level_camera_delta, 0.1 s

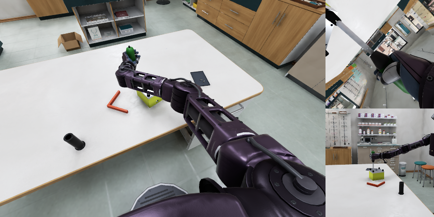R -127 392 606, 58 9 81, -82 10 57, 0, tips 12 38 99, 17 36 103, 5 27 99, -10 38 102, -24 41 90. Base. Head -18 54. Camera 1396, 0 81 59, 100 0 0

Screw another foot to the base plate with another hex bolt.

R499501500500500500500t508524487i497473479m501498498r500501500l498498500 B500500500
